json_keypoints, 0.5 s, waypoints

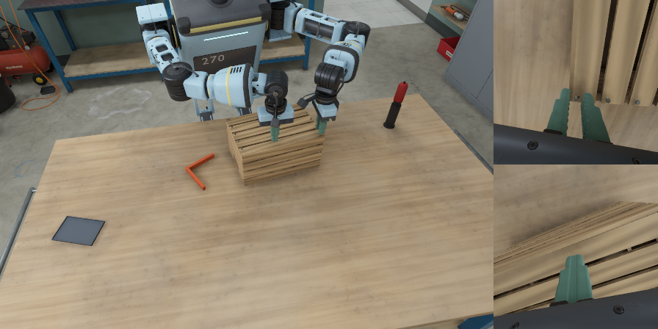R 542 54 190, -1 -1 -100, -15 -99 1, 0. L 555 221 191, 0 0 -100, -99 15 0, 16. Base. Camera 1310 -250 931, -66 17 -73, 30 95 -4
{"right": {"points": [542.9, 55.0, 309.7, 543.4, 64.2, 189.6, 540.3, 44.4, 189.8]}, "left": {"points": [554.7, 221.0, 311.1, 537.1, 223.5, 191.1, 572.9, 217.9, 191.2]}, "base": [0.0, 0.0, 0.000]}

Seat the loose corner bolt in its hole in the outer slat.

{"right": {"points": [541.7, 57.4, 295.1, 542.1, 66.6, 175.0, 539.1, 46.8, 175.2]}, "base": [0.0, -0.1, 0.000]}
